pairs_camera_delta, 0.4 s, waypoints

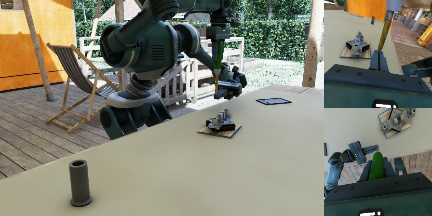R 228 -208 1212, 1 97 26, -67 20 -72, 32. L 237 -50 1260, -63 38 -67, -76 -16 63, 3. Base. Camera 379, -1 -96 -26

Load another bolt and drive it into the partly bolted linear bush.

R: position x=-7 y=-7 z=-9 rotation rx=+0.0 ry=+0.0 rz=-0.1 grip=-32 | L: position x=+0 y=+1 z=+0 grip=-3 | base forward=+0 left=+0 turn_left=+0.0
